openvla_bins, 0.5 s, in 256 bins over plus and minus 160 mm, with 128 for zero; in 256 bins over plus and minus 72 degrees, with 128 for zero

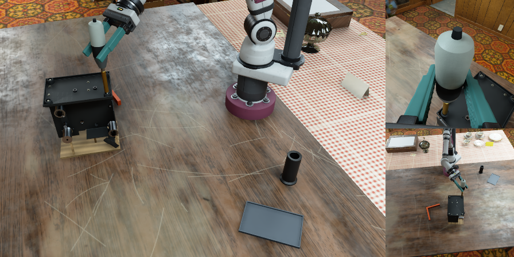R -240 -183 913, -51 83 -25, -82 -38 42, 36. Camera 795, 1 -75 -66

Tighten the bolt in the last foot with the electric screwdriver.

127 128 128 128 128 128 0
